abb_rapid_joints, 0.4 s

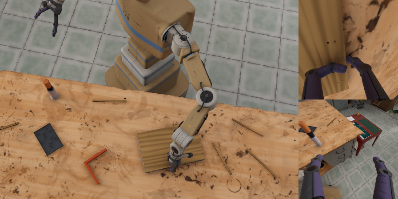R joints 138 54 -121 138 -64 -25 -106, 458 -295 230, 74 6 -67, 8 -100 0, 126, tips 0 -74 146, 0 74 147. L joints 94 76 -106 68 -62 -1 -35, 389 659 20, 24 14 -96, 44 87 23, 0, tips 0 -1 146, 0 -11 109. Torso joints 410. Base. Camera 697 807 1742, -25 -27 -93, -78 63 2
T_ROB_R: MoveAbsJ [138.0,54.4,-120.9,138.3,-63.9,-24.7,-105.7], vmax, fine, tool0;
T_ROB_R: g_MoveTo 126.1;
T_ROB_R: Set_thumb [0.0,-74.5,146.1];
T_ROB_R: Set_index [0.0,73.7,146.7];
T_ROB_L: MoveAbsJ [94.4,76.3,-105.6,67.6,-62.2,-0.7,-35.3], vmax, fine, tool0;
T_ROB_L: g_MoveTo 0.0;
T_ROB_L: Set_thumb [0.0,-0.6,146.0];
T_ROB_L: Set_index [0.0,-11.3,108.7];
Set_torso [410.2];
Set_base [0.0,0.0,0.0];

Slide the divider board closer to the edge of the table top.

T_ROB_R: MoveAbsJ [138.0,54.5,-120.9,138.3,-63.9,-24.8,-105.7], vmax, fine, tool0;
T_ROB_R: Set_thumb [0.0,-74.4,146.1];
T_ROB_R: Set_index [0.0,73.6,146.8];
T_ROB_L: MoveAbsJ [94.4,77.7,-104.6,74.3,-63.1,-3.4,-32.6], vmax, fine, tool0;
T_ROB_L: Set_thumb [0.0,-5.5,143.1];
T_ROB_L: Set_index [0.0,-11.2,108.5];
